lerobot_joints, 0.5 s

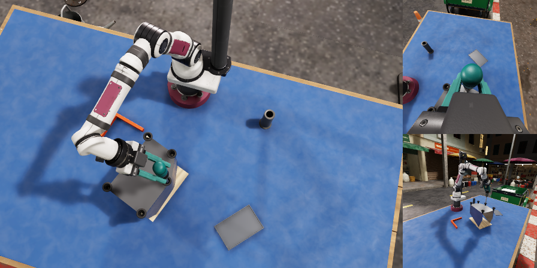R joints 12 23 78 2 112 -145, 405 64 344, -4 64 -77, 100 6 0, 34. Camera 560 228 1307, -29 -10 -95, -29 96 -1
{"j1.pos": 12.3, "j2.pos": 22.9, "j3.pos": 78.0, "j4.pos": 1.6, "j5.pos": 111.6, "j6.pos": -145.4, "grip.pos": 43}

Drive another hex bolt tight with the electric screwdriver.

{"j1.pos": 12.5, "j2.pos": 23.1, "j3.pos": 78.3, "j4.pos": 1.8, "j5.pos": 111.3, "j6.pos": -145.6, "grip.pos": 30}
